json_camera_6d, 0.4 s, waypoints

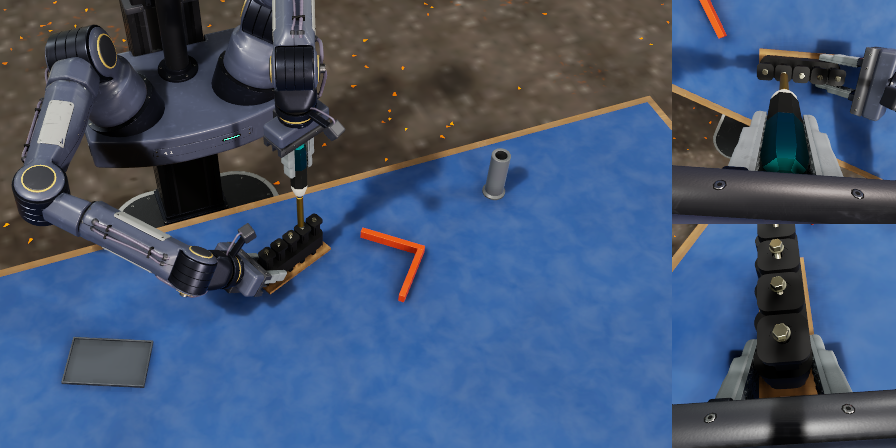R -125 84 1795, 54 1 84, 69 56 -46, 41. L -67 -105 1652, -1 63 78, -73 53 -44, 30. Base. Camera 1469, 1 -64 -77
{"right": {"position": [-0.125, 0.084, 1.795], "rotation": [0.480, -0.825, -0.298, 0.688, 0.565, -0.455], "gripper": 0.041}, "left": {"position": [-0.067, -0.105, 1.652], "rotation": [0.683, 0.570, -0.457, -0.730, 0.526, -0.436], "gripper": 0.030}, "base": [0.000, 0.000, 0.000]}

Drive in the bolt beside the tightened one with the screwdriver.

{"right": {"position": [-0.125, 0.084, 1.795], "rotation": [0.477, -0.827, -0.299, 0.689, 0.563, -0.456], "gripper": 0.031}, "left": {"position": [-0.067, -0.101, 1.655], "rotation": [0.684, 0.567, -0.459, -0.730, 0.526, -0.437], "gripper": 0.000}, "base": [0.000, 0.000, 0.000]}
